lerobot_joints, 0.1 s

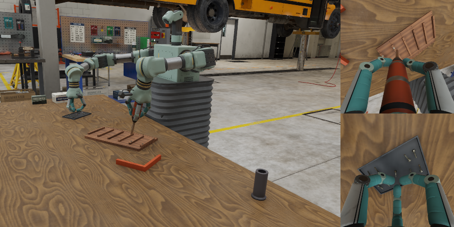R joints 83 30 -95 71 -122 96 -140, 599 -214 24, 0 0 -100, 89 -45 0, 13, tips 0 -14 132, 12 7 132, -13 7 133. L joints 108 61 -117 70 -84 97 -86, 520 431 157, 0 -40 -92, 50 -80 35, 26, tips 0 22 145, 18 -10 145, -18 -10 145. Torso joints 290. Base. Camera 1074 1505 502, -54 -80 -27, -83 55 4
{"right_j1.pos": 83.2, "right_j2.pos": 30.0, "right_j3.pos": -95.0, "right_j4.pos": 71.0, "right_j5.pos": -122.1, "right_j6.pos": 95.9, "right_j7.pos": -140.5, "right_grip.pos": 9, "right_thumb_x.pos": 0.0, "right_thumb_y.pos": -14.5, "right_thumb_z.pos": 132.4, "right_index_x.pos": 12.2, "right_index_y.pos": 7.0, "right_index_z.pos": 132.0, "right_middle_x.pos": -12.7, "right_middle_y.pos": 7.3, "right_middle_z.pos": 132.7, "left_j1.pos": 108.3, "left_j2.pos": 61.2, "left_j3.pos": -116.7, "left_j4.pos": 70.4, "left_j5.pos": -84.3, "left_j6.pos": 96.7, "left_j7.pos": -86.4, "left_grip.pos": 18, "left_thumb_x.pos": 0.0, "left_thumb_y.pos": 21.6, "left_thumb_z.pos": 145.2, "left_index_x.pos": 18.0, "left_index_y.pos": -9.9, "left_index_z.pos": 144.9, "left_middle_x.pos": -18.3, "left_middle_y.pos": -10.3, "left_middle_z.pos": 145.0, "t1.pos": 289.6, "forward.pos": 0.0, "left.pos": 0.0, "turn_left.pos": 0.0}

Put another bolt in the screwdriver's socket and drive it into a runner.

{"right_j1.pos": 83.4, "right_j2.pos": 30.0, "right_j3.pos": -95.3, "right_j4.pos": 70.7, "right_j5.pos": -121.7, "right_j6.pos": 95.7, "right_j7.pos": -142.8, "right_grip.pos": 9, "right_thumb_x.pos": 0.0, "right_thumb_y.pos": -14.0, "right_thumb_z.pos": 131.9, "right_index_x.pos": 12.2, "right_index_y.pos": 6.9, "right_index_z.pos": 131.7, "right_middle_x.pos": -12.9, "right_middle_y.pos": 7.6, "right_middle_z.pos": 132.9, "left_j1.pos": 108.5, "left_j2.pos": 61.2, "left_j3.pos": -116.7, "left_j4.pos": 70.4, "left_j5.pos": -84.4, "left_j6.pos": 96.9, "left_j7.pos": -86.4, "left_grip.pos": 8, "left_thumb_x.pos": -1.0, "left_thumb_y.pos": -5.1, "left_thumb_z.pos": 130.2, "left_index_x.pos": -17.0, "left_index_y.pos": 10.1, "left_index_z.pos": 115.8, "left_middle_x.pos": 19.9, "left_middle_y.pos": 6.7, "left_middle_z.pos": 113.9, "t1.pos": 289.6, "forward.pos": 0.0, "left.pos": 0.0, "turn_left.pos": 0.0}
